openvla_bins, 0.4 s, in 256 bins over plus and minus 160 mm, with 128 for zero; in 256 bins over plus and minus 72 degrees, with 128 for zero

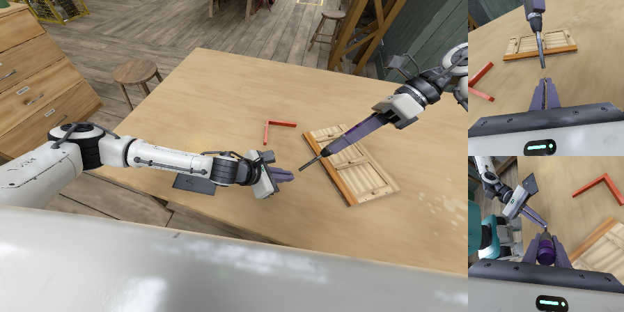R 280 -26 463, -60 57 56, 51 -27 82, 29. L 176 66 546, 77 13 62, 29 80 -52, 6. Base. Camera 544, 0 -55 -84

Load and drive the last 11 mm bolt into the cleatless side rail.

129 127 127 128 128 128 0 84 133 132 124 117 135 0 128 128 128
